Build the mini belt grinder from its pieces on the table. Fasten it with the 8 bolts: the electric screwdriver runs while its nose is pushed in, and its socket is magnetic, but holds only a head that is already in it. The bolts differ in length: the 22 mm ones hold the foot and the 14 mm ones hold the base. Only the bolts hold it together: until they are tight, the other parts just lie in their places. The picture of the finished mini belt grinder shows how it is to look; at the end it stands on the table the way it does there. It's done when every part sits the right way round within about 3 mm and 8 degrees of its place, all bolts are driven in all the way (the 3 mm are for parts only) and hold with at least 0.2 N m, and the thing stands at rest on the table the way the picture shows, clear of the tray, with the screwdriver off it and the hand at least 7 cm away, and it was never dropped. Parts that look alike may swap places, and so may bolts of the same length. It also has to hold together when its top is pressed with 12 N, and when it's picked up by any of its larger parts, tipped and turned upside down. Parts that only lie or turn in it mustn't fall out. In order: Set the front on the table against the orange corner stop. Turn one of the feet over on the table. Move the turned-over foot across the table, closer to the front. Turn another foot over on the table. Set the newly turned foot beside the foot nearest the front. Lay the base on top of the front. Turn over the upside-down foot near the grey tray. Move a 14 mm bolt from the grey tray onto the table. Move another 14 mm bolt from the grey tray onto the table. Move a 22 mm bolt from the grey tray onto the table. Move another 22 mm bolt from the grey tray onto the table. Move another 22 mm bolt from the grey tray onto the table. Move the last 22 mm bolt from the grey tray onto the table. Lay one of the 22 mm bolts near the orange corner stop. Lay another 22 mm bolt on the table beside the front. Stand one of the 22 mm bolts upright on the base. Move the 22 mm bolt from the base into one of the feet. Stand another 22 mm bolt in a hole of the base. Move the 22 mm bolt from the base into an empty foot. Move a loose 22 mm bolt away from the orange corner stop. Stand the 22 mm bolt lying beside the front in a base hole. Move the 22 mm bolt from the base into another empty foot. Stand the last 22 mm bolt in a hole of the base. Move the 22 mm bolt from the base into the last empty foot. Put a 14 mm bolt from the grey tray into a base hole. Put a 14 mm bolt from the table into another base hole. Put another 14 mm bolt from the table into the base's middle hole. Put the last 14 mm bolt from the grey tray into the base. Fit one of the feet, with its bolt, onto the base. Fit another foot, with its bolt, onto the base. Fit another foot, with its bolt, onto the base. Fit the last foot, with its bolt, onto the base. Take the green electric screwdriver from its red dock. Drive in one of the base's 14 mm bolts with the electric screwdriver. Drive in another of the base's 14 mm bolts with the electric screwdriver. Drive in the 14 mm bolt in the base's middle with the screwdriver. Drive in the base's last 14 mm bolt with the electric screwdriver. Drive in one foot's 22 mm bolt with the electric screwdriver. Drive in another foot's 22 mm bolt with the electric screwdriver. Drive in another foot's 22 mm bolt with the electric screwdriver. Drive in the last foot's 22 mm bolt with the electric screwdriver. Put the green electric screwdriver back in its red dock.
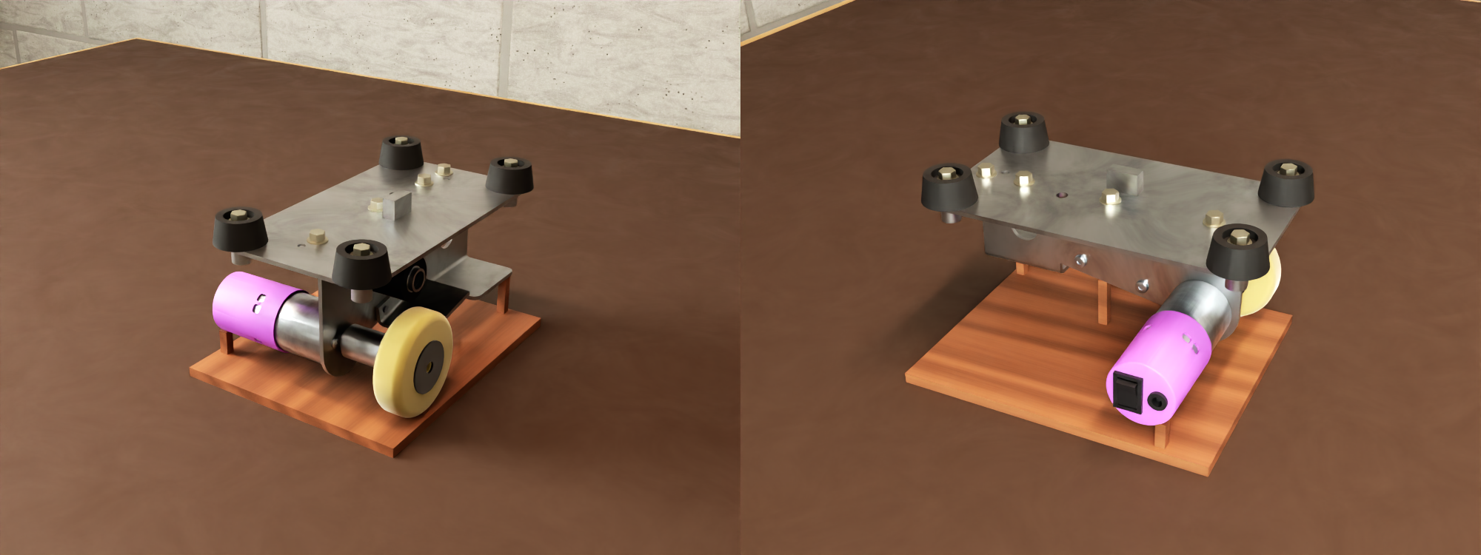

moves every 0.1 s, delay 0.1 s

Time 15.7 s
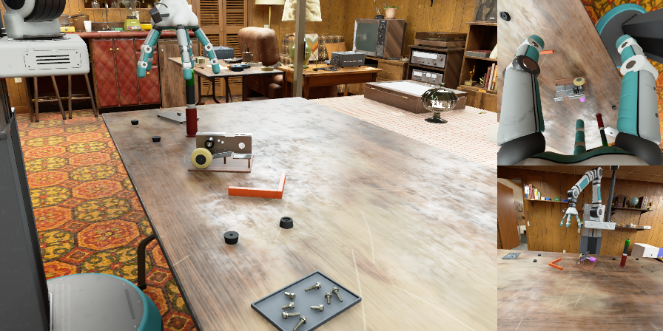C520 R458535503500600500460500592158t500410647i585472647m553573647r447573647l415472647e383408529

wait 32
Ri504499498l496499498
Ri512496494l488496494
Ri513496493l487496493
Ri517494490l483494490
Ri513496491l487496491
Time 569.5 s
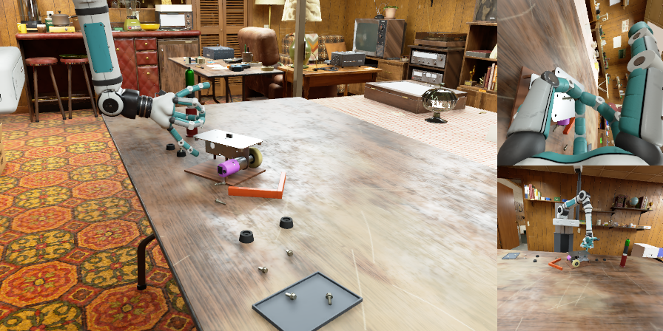C520 R468576547595524521528466410004t500490632i599468639m505505631r492510632l400468639e400463507

R503501499
hold
hold
hold
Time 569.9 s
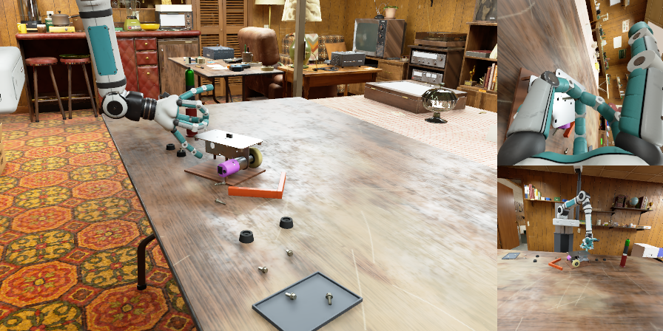C520 R470577547595524521528466410004t500490632i599468639m505505631r492510632l400468639e402464507

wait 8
R500501499
R500503498
R500503498
R499502499
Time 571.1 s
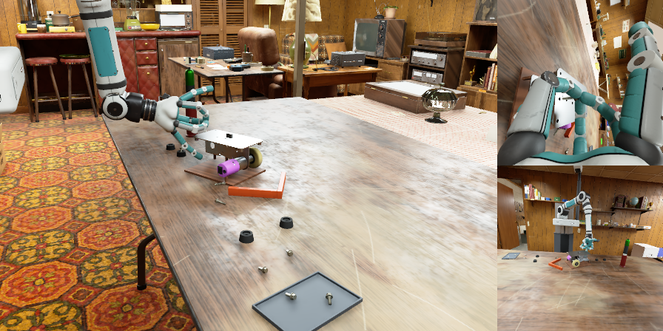C520 R470578547595524521528466410004t500490632i599468639m505505631r492510632l400468639e402465507

R499502499
hold
hold
R500499499
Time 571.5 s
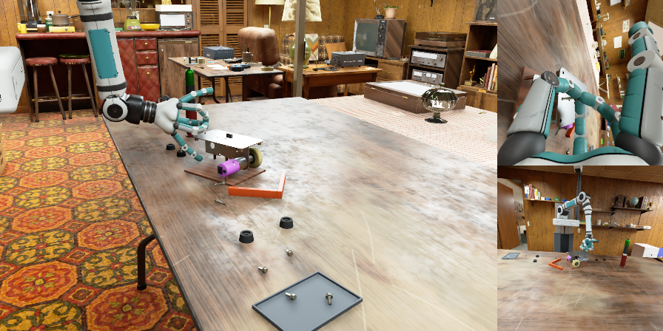C520 R470579547595524521528466410004t500490632i599468639m505505631r492510632l400468639e402466508

hold
R500500499
hold
hold
R499499499
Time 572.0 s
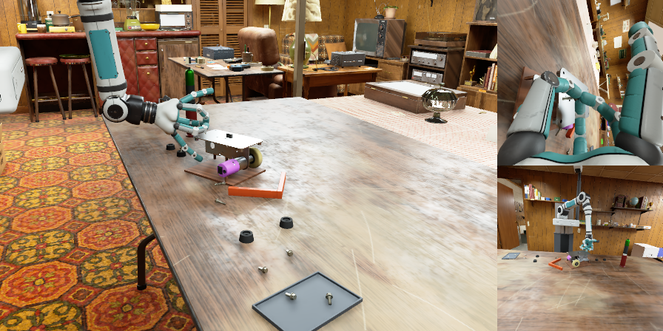C520 R470579547595524521528466410004t500490632i599468639m505505631r492510632l400468639e402466508

R499500499
hold
hold
hold
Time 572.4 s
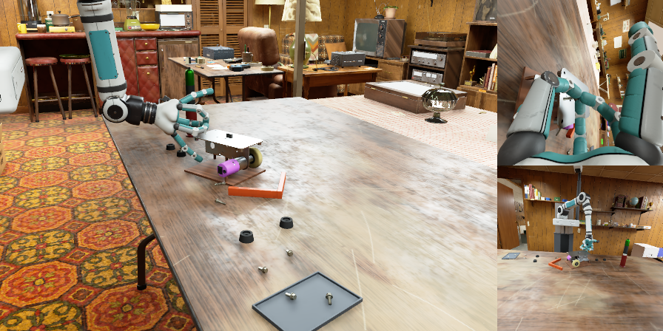C520 R470580547595524521528466410004t500490632i599468639m505505631r492510632l400468639e402467508

R500500498
hold
hold
R499499499
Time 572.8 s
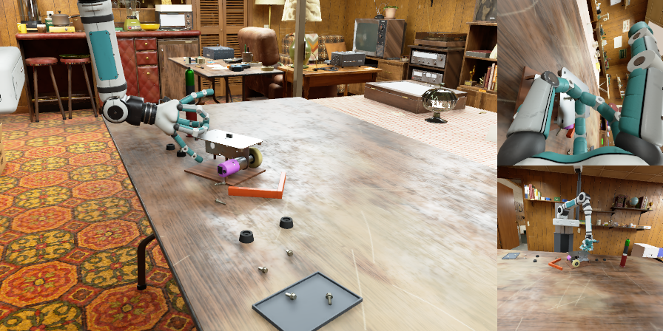C520 R470580547595524521528466410004t500490632i599468639m505505631r492510632l400468639e402467508

hold
hold
hold
hold
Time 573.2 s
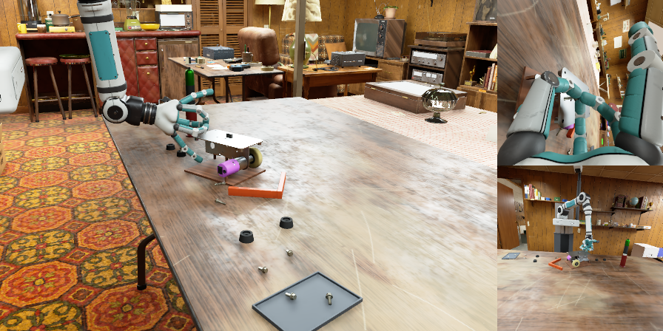C520 R470580547595524521528466410004t500490632i599468639m505505631r492510632l400468639e402467508

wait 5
R500500499
hold
hold
hold
R499500499
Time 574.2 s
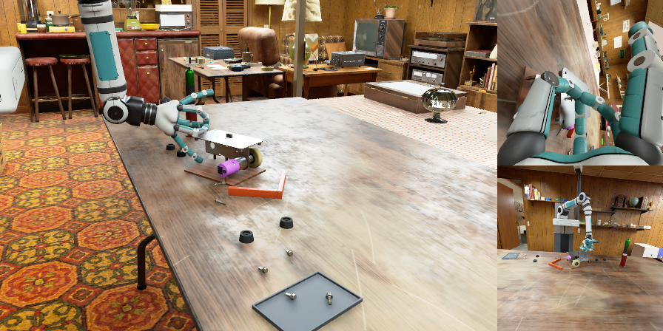C520 R470580547595524521528466410004t500490632i599468639m505505631r492510632l400468639e402467508

hold
hold
hold
hold
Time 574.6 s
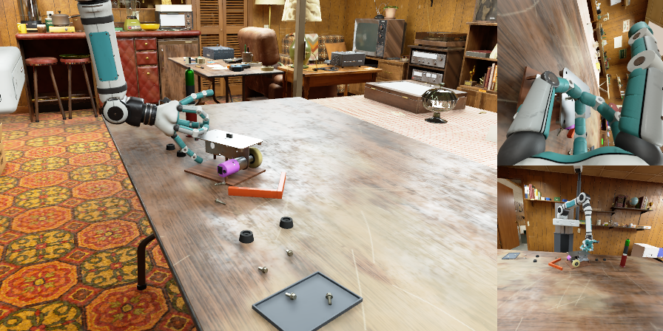C520 R470581547595524521528466410004t500490632i599468639m505505631r492510632l400468639e402467508

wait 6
Rr501498499
Rr500499500
Rt500499500m500501500r500501500
Rm501501500r500501500
Rt500498500
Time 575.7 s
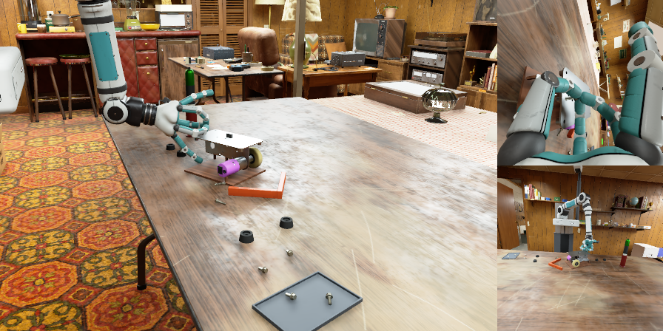C520 R470581547595524521528466410005t500490632i599468639m505505631r492511633l400468639e402467508

Rt500498500i502499499m502502500r499501499l498499499
Ri507498495m502505501r499501500l493498495
Rt500498501i509497493m502505501r500500499l492497494
Rt500498501i509497493m502504501r500500501l492497494
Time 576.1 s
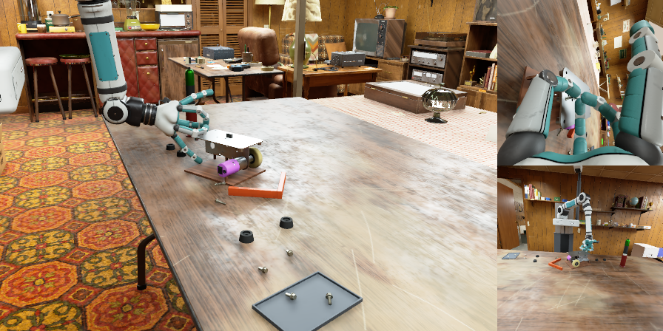C520 R470581547595524521528466410009t500487632i601467638m507507631r491512632l398467638e402467508

R500497498t500495501i507498495m503505501r498503501l492498494
R500495498m503505500r498503500l493498494
Ri502499498l493498494
Ri501500499l493498493
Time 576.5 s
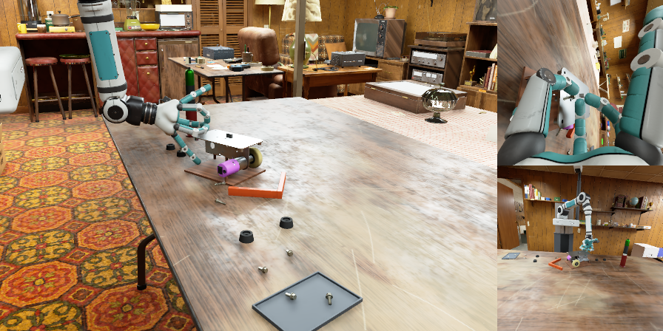C520 R470580547595524521528466410017t500483633i612464630m510513632r490514633l392465633e402467508

Rt500499500i501500499l494498495
Ri503499497l494498495
R499499499
Rl492497492
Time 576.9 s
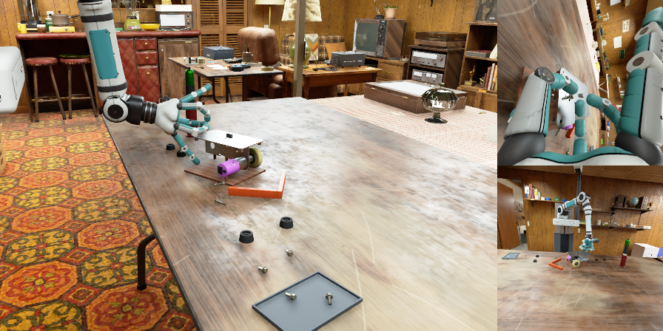C520 R471579547595524521528466410021t500482633i611464631m511515632r489515632l390465632e402466508

Rl493497493
hold
Rl493497492
Rl492497492
Rl491497491
Rl492497492
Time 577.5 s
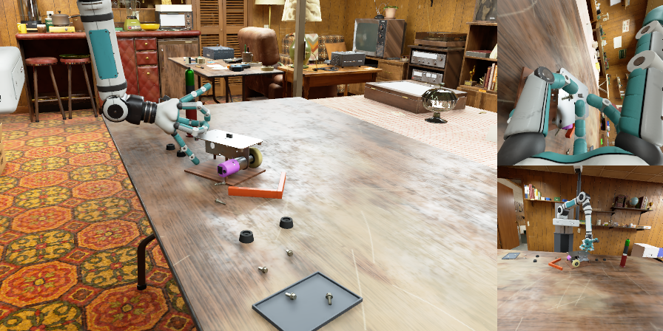C520 R470579547595524521528466410021t500481633i611464631m511515632r489515632l389464631e402466508

Rl491496491
hold
Rl491496490
Rl492497491
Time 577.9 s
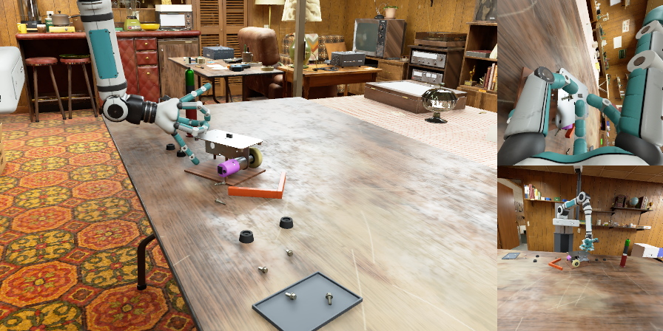C520 R471579547595524521528466410021t500481633i611464630m511515632r489515632l389464630e402466508

hold
Rl492497491
Rl492497492
Rl491496491
hold
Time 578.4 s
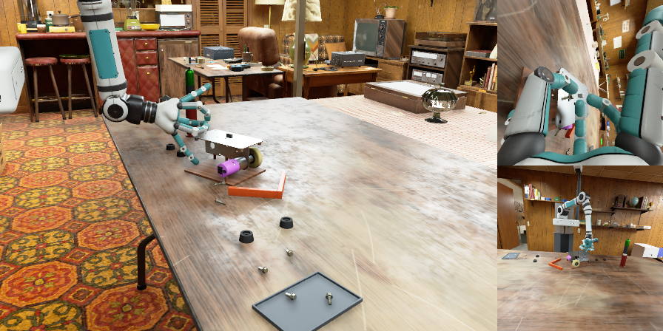C520 R471579547595524521528466410021t500481633i611464630m511515632r489515632l388464629e402466508

Rl492497492
Rl491496490
hold
hold
Rl490496489
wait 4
Rl490496488
hold
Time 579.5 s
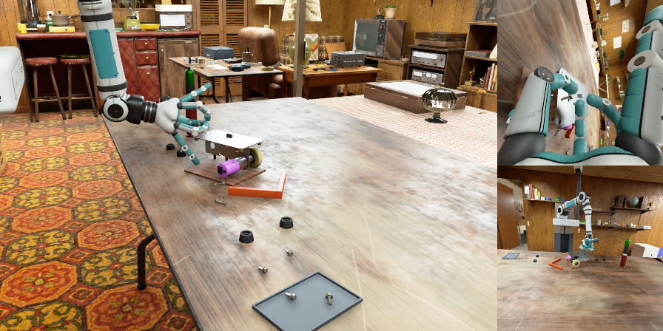C520 R471579547595523521528466410021t500481633i612464630m511515632r489515632l388463630e402466508

hold
Rl491497490
Rl492497491
Rl491497490
R499501498500500500500l489496488
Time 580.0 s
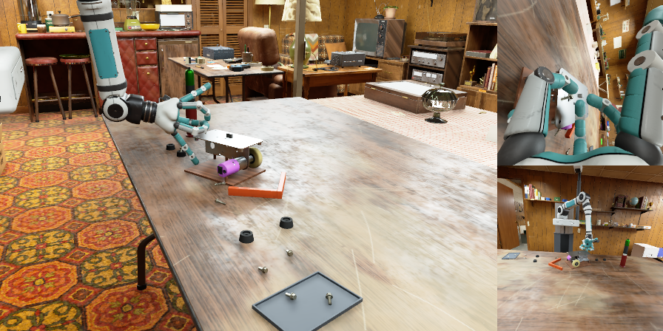C520 R470579547595524521528466410021t500481633i612464630m511515632r489515632l388463630e402466508

R498499498t500498500m502502500r498502500
R496494498
R492487498t500498500l498499498
R483483495l505502506
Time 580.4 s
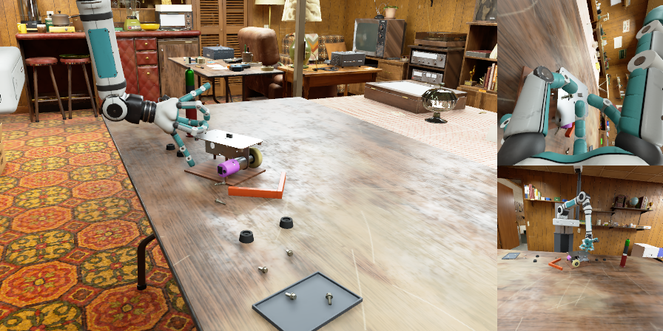C520 R470578547595524521528465411024t500480633i612464630m512516632r488516632l379460620e401465508

R477484494502504501500l506502507
R480487497507512505500l506502506
R489492500512521509500
R498498502517529513500l502501502
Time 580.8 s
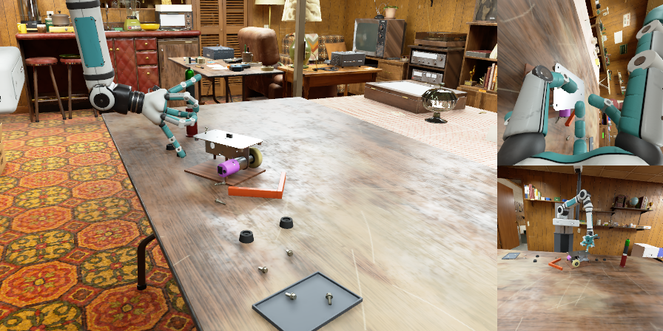C520 R462572546595526515523470407026t500479633i612464630m513517632r487517632l385462627e395458507

R503502503520533516500
R505502504522533517500
R505502504523533517500
R505501503524532518500
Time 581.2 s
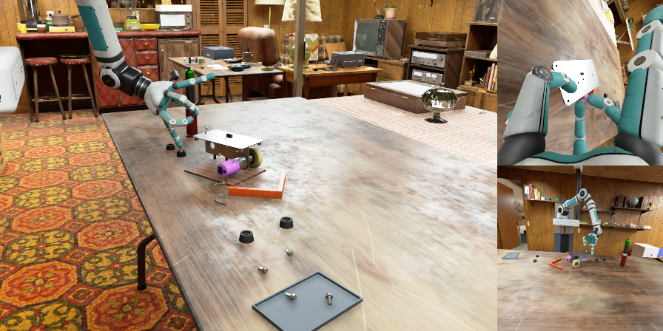C520 R462573546587547483482498402026t500479633i612463630m513517632r487517632l387463629e395456506

R504501502524532518500
R504501501524532518500
R505501502524532518500
R506501501524532518500
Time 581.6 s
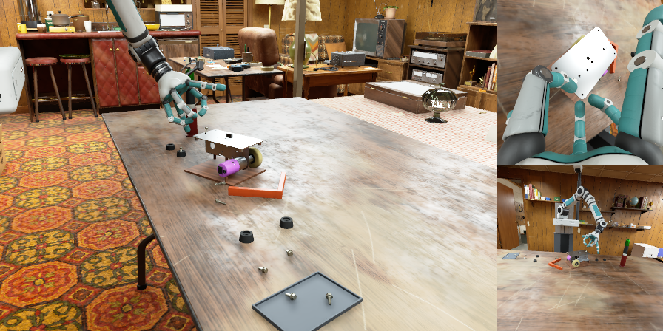C520 R463575547558575469437518425026t500479633i612463630m513517632r487517632l387463629e402453501

R505502500523532518500
R505502500523532517500
R505503499521531516500
R505503498518528514500
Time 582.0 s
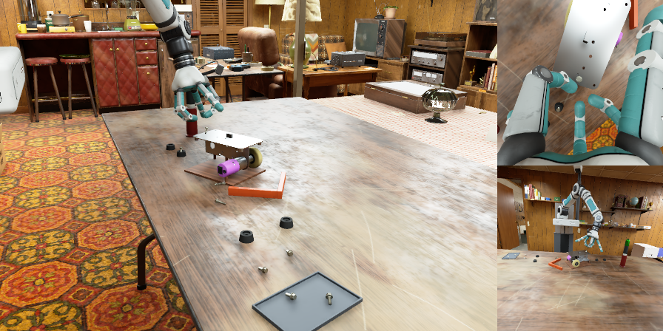C520 R465577549523595480406516470026t500479633i612463630m513517632r487517632l387463629e412449495

R503502498515523511500
R502502498511517508500
R501501498507511505500
hold
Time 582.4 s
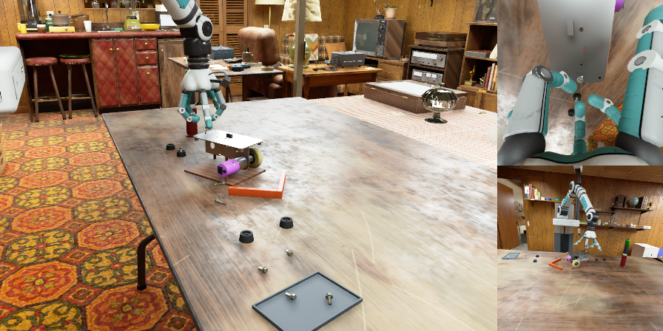C520 R466579549502600497400502507026t500479633i612463630m513517632r487517632l387463629e419448489

hold
R499499499
hold
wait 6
R501500497
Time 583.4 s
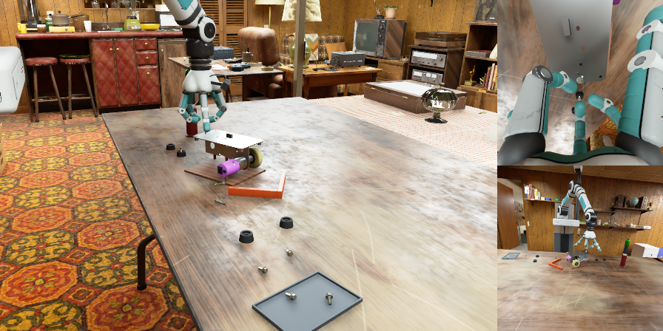C520 R466579549500600500401500511026t500479633i612463630m513517632r487517632l387463629e420448489

R504503494
R505507492500500501500
R504510491
R503511493
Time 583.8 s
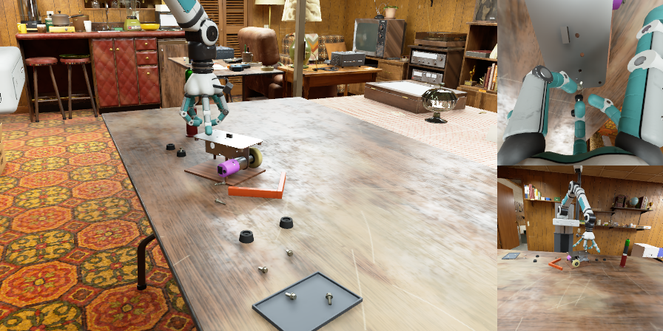C520 R468581547499600500401499511026t500479633i612463630m513517632r487517632l387463629e421449488

R500510497
R499507499
R499504499
R499502498
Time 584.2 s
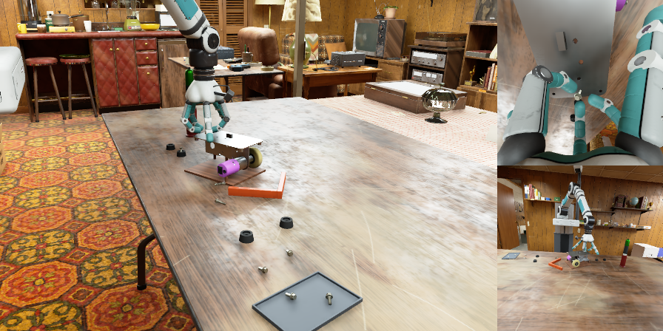C520 R468586547499600500401499511026t500479633i612463630m513517632r487517632l387463629e423451489

R499501498
hold
hold
Rt500504500i501500499m498498500r502498500
Rt500505500m497496500r503496500
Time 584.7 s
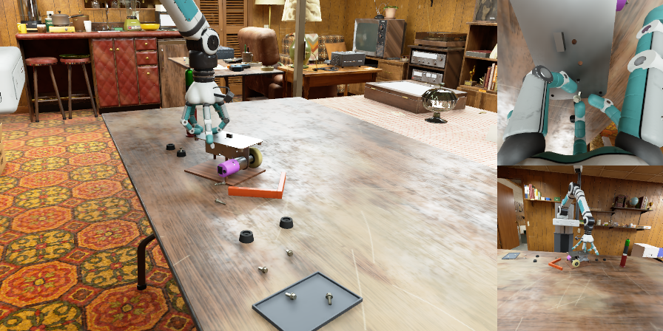C520 R468586546499600500401499511026t500479633i612463630m513517632r487517632l387463629e423452489

Rt500505500
Rt500505500m497496500r503496500
Rt500505500m497496500r503496500
Rt500505500m497496500r503496500
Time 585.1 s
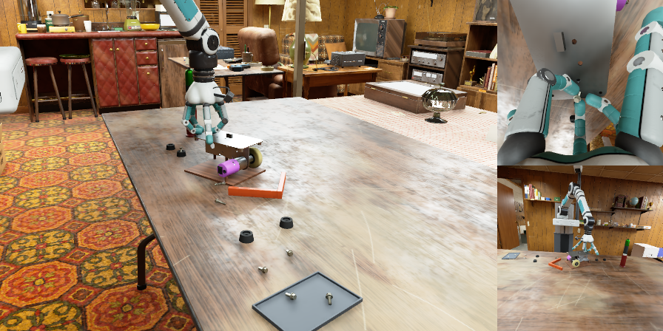C520 R468586546499600500401499511017t500484633i611464631m510514632r490513632l387463629e423452489

Rt500505500m497496500r503496500
Rt500505500m497496500r503496500
Rt500505500m497496500r503496500
Rt500500499m496496500r501499500
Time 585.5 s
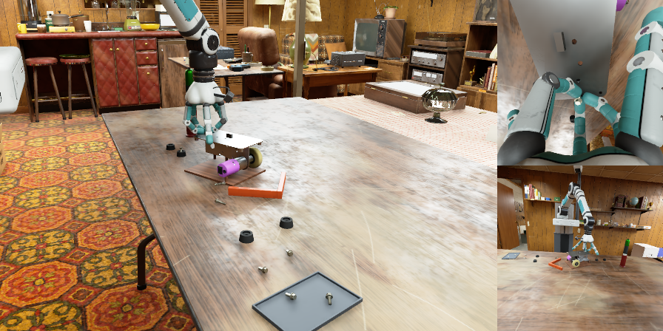C520 R468586546499600500401499511005t500491633i611464631m507509633r493509633l387463629e423452489

Rt500499499m495495501r501500499
Rt500503498m498499498r503497497l501500501
Rt500506497i499500501m499499497r504496496l505502505
Ri496501503l506502505
